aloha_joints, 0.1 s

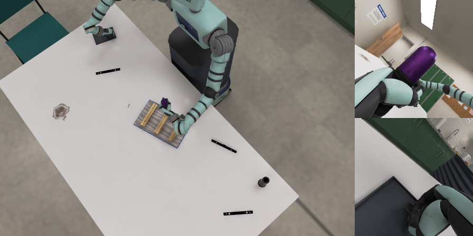R joints 67 68 -92 58 -96 110 -19, 408 -477 1, -1 0 -100, -93 37 0, 0, tips 15 34 90, 16 45 91, 5 37 56. L joints 32 20 13 70 163 -127 53, 454 199 184, -65 -74 16, -76 64 -15, 0, tips 31 -52 87, 17 -28 63, 5 -27 62. Torso joints 220. Base. Camera 833 875 1909, -19 -29 -94, -76 65 -5
[0.553, 0.354, 0.234, 1.225, 2.851, -2.214, 0.928, 0.00, 0.031, -0.052, 0.087, 0.017, -0.028, 0.063, 0.005, -0.027, 0.062, 1.162, 1.191, -1.610, 1.009, -1.677, 1.925, -0.326, 0.00, 0.015, 0.034, 0.090, 0.016, 0.045, 0.091, 0.005, 0.037, 0.056, 0.220, 0.000, 0.000, 0.000]

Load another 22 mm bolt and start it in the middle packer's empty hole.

[0.554, 0.350, 0.231, 1.211, 2.860, -2.213, 0.932, 0.00, 0.028, -0.063, 0.080, 0.018, -0.038, 0.042, 0.004, -0.038, 0.047, 1.158, 1.191, -1.608, 1.007, -1.676, 1.916, -0.335, 0.00, 0.015, 0.036, 0.090, 0.016, 0.043, 0.091, 0.005, 0.037, 0.056, 0.219, 0.000, 0.000, 0.000]
